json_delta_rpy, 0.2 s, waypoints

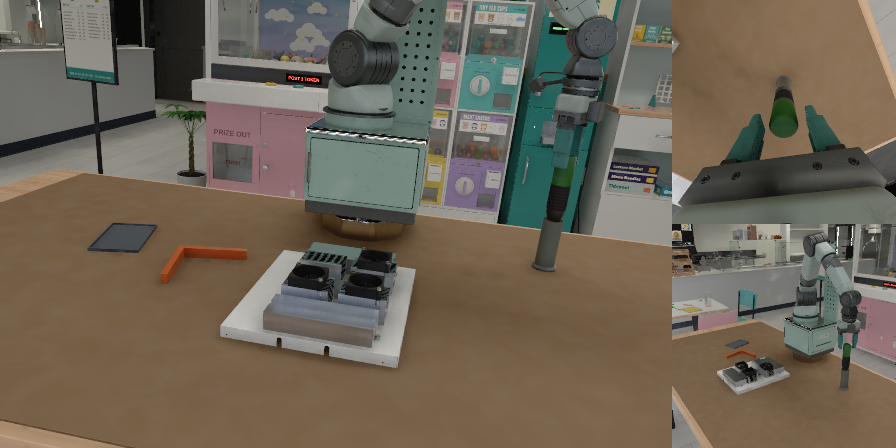R 102 396 229, 0 0 -100, -88 48 0, 58. Camera 1210 152 428, -93 -17 -33, -20 98 7

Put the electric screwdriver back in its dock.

{"arm": {"position": {"x": 0.0, "y": 0.0, "z": 30.0}, "rotation": {"roll": -0.2, "pitch": 0.1, "yaw": 0.0}}}
